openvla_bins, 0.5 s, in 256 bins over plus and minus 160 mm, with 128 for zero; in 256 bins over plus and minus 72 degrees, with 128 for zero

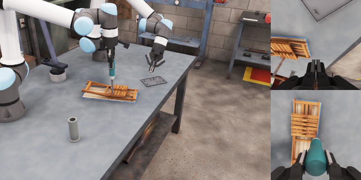R -125 -142 1306, 0 86 50, -2 50 -86, 34. L 98 -126 1478, -31 95 2, 95 31 -7, 2. Camera 772, 3 -86 -51

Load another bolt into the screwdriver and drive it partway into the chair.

116 140 106 145 133 121 0 122 152 118 96 145 129 0
